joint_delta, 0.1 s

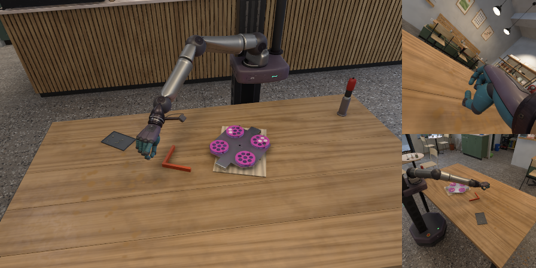R joints 70 80 50 49 25 9 -86, 649 -557 131, 45 -22 -87, 82 -29 50, 7, tips 17 31 106, 18 63 108, 6 43 74, -10 40 66, -21 39 59. Torso joints 670. Base. Camera 1454 -401 877, -78 5 -62, 10 99 -4

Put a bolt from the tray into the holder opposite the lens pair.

R500496470490547431567501t500500500i500500500m500500499r500500500l500500500 B500500500
